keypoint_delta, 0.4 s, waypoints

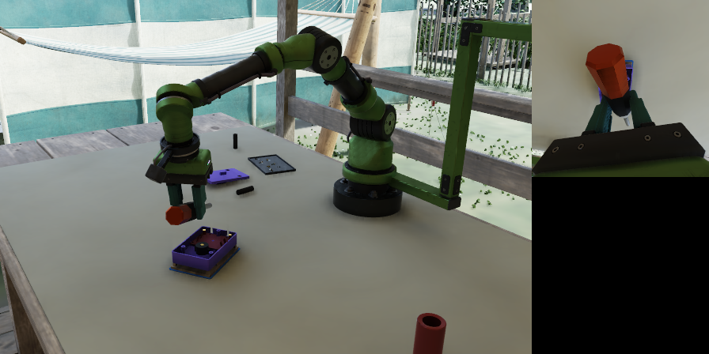R -142 427 952, 5 98 19, -98 2 18, 33. Camera 548, 0 35 94, 100 -1 0

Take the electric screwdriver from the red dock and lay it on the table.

R433560572512484541536481555
